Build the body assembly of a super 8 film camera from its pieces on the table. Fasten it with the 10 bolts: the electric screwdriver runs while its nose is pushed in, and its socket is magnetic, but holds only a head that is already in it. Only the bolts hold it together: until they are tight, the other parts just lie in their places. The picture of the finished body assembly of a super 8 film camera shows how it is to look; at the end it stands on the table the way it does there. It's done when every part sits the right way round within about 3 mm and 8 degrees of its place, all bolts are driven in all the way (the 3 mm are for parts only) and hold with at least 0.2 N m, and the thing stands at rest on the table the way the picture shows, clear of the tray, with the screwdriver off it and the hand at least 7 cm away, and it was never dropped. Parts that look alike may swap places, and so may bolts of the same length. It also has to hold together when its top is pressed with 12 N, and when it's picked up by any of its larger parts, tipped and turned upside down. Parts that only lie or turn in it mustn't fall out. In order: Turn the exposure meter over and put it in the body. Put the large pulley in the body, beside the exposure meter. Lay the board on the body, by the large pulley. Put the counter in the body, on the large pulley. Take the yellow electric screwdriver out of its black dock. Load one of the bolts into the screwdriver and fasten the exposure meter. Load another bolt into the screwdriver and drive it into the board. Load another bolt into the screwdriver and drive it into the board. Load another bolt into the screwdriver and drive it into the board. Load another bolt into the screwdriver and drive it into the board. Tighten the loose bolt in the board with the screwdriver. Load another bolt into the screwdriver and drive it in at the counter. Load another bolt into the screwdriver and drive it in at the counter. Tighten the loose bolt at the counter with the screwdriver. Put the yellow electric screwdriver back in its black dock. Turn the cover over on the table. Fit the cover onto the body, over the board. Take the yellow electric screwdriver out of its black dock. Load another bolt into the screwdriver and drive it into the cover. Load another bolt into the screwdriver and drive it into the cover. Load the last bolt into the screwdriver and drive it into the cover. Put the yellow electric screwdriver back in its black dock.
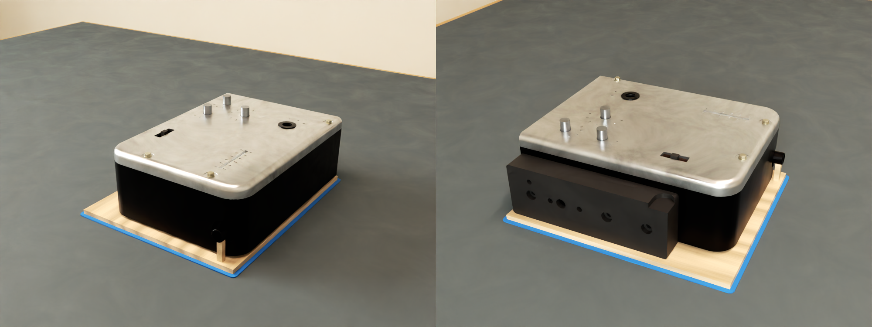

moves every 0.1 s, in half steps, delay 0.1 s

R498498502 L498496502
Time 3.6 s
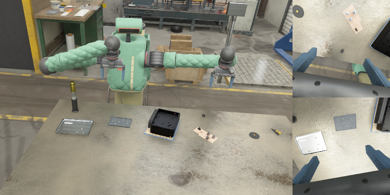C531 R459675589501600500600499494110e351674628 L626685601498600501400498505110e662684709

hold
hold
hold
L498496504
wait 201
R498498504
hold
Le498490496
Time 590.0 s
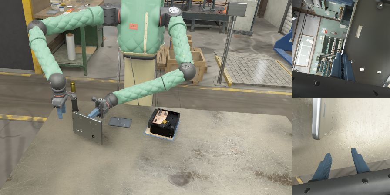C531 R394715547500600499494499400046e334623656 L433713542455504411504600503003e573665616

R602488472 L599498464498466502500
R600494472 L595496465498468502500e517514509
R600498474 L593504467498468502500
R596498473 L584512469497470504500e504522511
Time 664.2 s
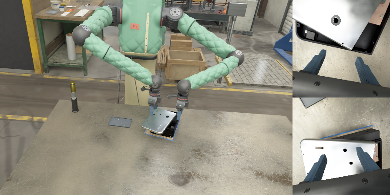C531 R523734596503600502534497594070e413616612 L566736590500600502531498595070e663660669

R484502512505512495500 L486470489503506496500
R482504511505510493500 L481480483505510495500
R482504511505510493500 L476490476505514493500
R484502513505512493500 L473496469508516491500
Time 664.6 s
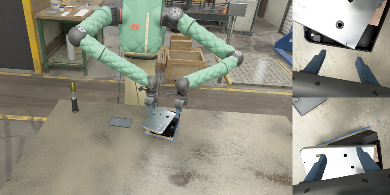C531 R520735598507600506542492590070e407618613 L563732586503600504537495593070e660659665

R484502512505512495500 L471500469508516491500
R484502510505510495500 L471500469506516491500
R484500510503510494500 L474502473506516491500
R484500510503510494500 L480502474506514491500
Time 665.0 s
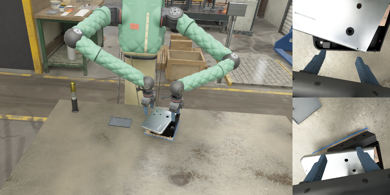C531 R517736600512599509549486586070e401621615 L557733579510599509547488587070e651661656

R488500510503508494500 L485500479505510495500
R492500509503504496500 L490500488503506496500
R495500507 L493498495500504498500
L496498499
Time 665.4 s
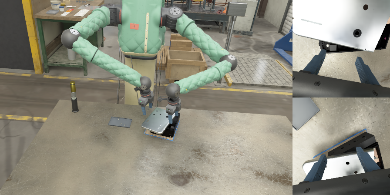C531 R515736601516598510552483584070e396622616 L555733575515598511552483584070e645661650

hold
hold
hold
hold
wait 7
